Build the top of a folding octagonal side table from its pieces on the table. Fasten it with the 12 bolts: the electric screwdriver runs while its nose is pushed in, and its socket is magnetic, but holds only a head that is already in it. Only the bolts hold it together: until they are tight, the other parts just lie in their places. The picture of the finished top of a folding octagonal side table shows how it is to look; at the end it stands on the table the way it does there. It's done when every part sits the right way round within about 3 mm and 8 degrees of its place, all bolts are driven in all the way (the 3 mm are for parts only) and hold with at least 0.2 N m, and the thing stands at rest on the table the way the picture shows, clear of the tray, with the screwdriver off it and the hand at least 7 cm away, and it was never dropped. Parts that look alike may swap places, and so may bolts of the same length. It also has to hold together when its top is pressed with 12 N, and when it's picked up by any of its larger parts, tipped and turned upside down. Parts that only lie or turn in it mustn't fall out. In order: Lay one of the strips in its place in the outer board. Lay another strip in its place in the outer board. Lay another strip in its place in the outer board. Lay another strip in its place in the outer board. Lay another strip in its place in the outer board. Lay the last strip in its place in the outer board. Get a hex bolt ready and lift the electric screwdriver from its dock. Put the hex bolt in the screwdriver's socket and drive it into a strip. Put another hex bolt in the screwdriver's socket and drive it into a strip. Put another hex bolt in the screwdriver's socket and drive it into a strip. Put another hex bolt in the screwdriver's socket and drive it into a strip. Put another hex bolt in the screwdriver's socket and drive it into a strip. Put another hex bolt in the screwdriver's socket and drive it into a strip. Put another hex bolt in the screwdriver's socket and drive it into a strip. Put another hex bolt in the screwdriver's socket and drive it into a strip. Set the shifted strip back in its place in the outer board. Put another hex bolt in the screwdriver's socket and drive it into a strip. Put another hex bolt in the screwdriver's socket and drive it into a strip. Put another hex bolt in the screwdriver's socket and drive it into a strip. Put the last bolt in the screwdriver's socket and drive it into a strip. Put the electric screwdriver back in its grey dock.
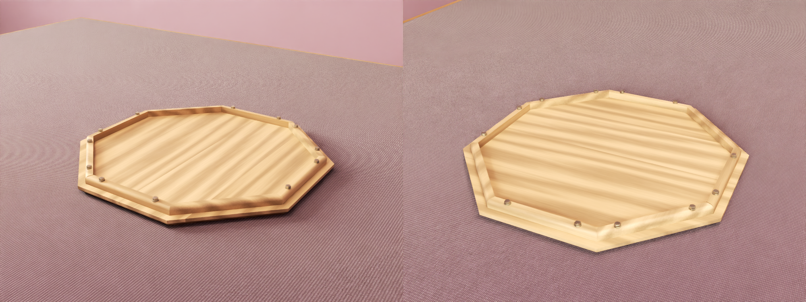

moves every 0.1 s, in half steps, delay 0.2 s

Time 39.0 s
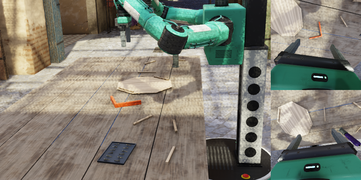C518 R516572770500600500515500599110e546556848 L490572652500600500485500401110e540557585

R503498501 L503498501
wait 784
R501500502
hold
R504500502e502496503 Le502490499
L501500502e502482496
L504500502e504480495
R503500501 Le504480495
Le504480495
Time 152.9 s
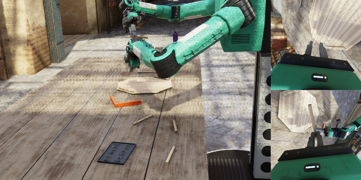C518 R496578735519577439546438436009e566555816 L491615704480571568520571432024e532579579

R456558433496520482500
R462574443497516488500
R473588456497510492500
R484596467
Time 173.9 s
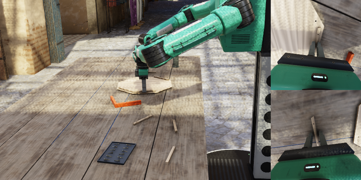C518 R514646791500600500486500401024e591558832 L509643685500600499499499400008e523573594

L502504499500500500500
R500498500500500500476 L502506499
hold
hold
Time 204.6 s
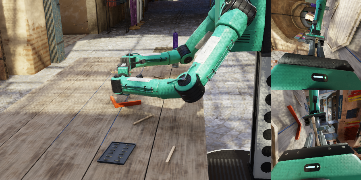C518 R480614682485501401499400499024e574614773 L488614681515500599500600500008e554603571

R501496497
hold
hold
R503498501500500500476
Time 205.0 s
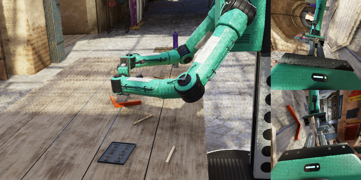C518 R480614681485501401499400499024e574614772 L488614681515500599500600500008e554603571

hold
hold
hold
hold
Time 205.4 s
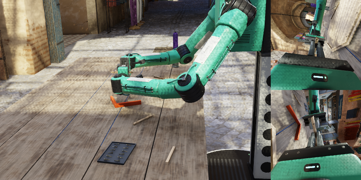C518 R480614681485501401499400499008e574614772 L488614681515500599500600500008e554603571

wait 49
L503498501500500500514
hold
hold
hold
hold
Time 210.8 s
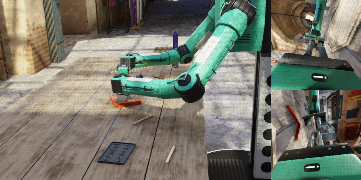C518 R480614681485501401499400499008e574614772 L488614681515500599500600500022e554603571

L501498494
L499498484
L502500466496500498505
L508502448491500494500
R503496501504500502500 L511504427484500489497
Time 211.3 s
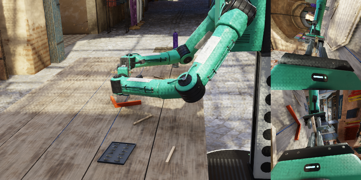C518 R480614681485501401499400499008e574614772 L488614678515500599500600500022e555602571

R504494502509500504500 L515508411477498486500
R504490502520500509500 L521510402472498485500
R506486501532498513500 L528510405471498483500
R508478505543496516500 L530508404470496481500e527434429
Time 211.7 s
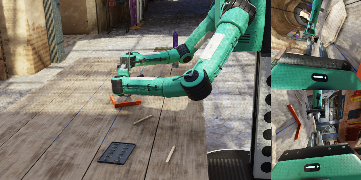C518 R480613681484508402503400492008e573611775 L491616659515515598511598484024e561593555

R509474504549492519500 L530510404468494480500
R512474504555490520500 L529510402468492480500
R514474503557488519500 L530510404470492481500
R517476504557484519500 L530510404468490482500
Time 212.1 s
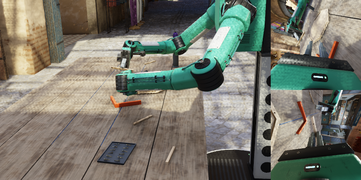C518 R481609681486535408515408463008e566602784 L496618640514532594524590465024e566582543

R521476503557480516500 L528510405468490482500
R529478508556478515500 L530512404468488482500e532436464
R538478512557476512500 L530514404466486483500
R551480513555474508500 L531512403466486483500
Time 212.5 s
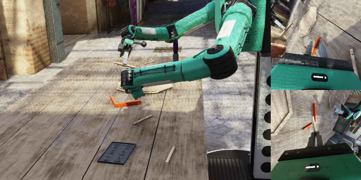C518 R485604681489569429533435432008e555583788 L502621619513552585540576448024e575568532

R563482515554474507500 L533510402467484485500
R581486516550474504500 L533510402468482487500
R596488518546474502500 L533510402468482487500
R606494519539478499500 L532512404468480487500
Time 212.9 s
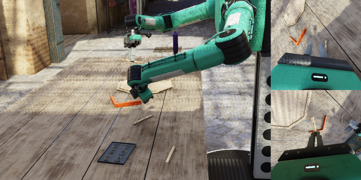C518 R499600685494593464553473420008e545563786 L510624594510572569557553437024e586551524

R608500518531482497500 L534514406469480488500
R605512517526484496500 L533512409468480490500
R603528518523484495500 L531510406469478491500
R588550513520486495500 L525510407470478493500
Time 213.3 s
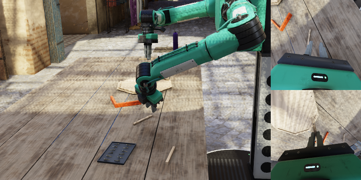C518 R518600688496599486563491423008e543557786 L516627576508583555569535436024e592543521

R572570507516490495500 L523510408468476494500
R549584503510494496500 L525512407469476496500
R528594504 L531512406469476496500
R514592503 L532514404470476497500
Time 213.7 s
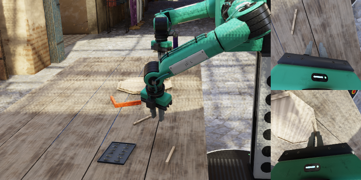C518 R535612691500600500569500428008e543560784 L521630555505594535581517444024e598534520

R511588503 L534516403469476500500
R507574500 L531518410472476501500e516482499
R504556500 L528518424475478501500
R502538499 L520520438479482501500
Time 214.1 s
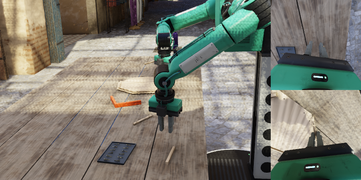C518 R537632691500600500570500428008e546571783 L528634534502599514590504457024e603526520

R501522502 L517522452484488501500
R501510502 L508520471491492501500
L503514489497496502500
L503508498
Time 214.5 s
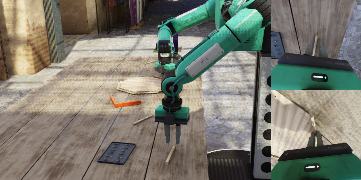C518 R537640691500600500570500428008e548575783 L532639521501600501595500469024e604525520

hold
hold
L501496502
hold
hold
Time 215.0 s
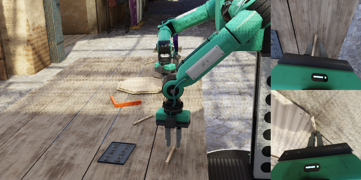C518 R537640691500600500570500428008e548575783 L532641521500600500595500469024e604525520

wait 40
R499500503 L501498502
R495502508 L500504500
R490504514 L498508501
R488508515 L499512503
R489508512 L499514503
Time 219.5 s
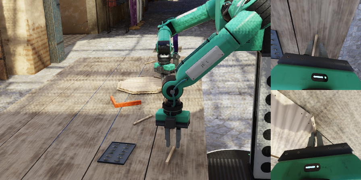C518 R536641692500600500570500428008e549575784 L532642520500600500595500469024e603526520

R492508510 L501512502
R495506508 L503510501
R499504506 L503506501
R499502503 L501504502
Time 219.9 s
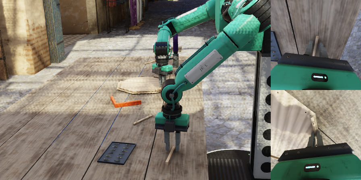C518 R534643694500600500570500428008e550575785 L532645521500600500595500469024e602528520

L501502502
R501502502
R501502502
R501504502
